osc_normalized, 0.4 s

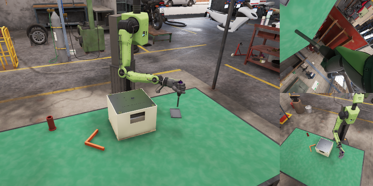R 623 -305 256, 79 -60 12, 61 78 -14, 0, tips 35 64 102, 20 38 67, 5 37 67, -9 34 61. Base. Camera 977 -1356 846, -48 73 -49, 83 55 1

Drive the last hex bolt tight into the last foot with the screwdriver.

[0.077, 0.273, -0.005, 0.007, -0.035, 0.004, 1.00, 0.000, 0.000, 0.000, 0.000, 0.000, 0.000, 0.000, 0.000, 0.000, 0.000, 0.000, 0.000, 0.000, 0.000, -0.128]
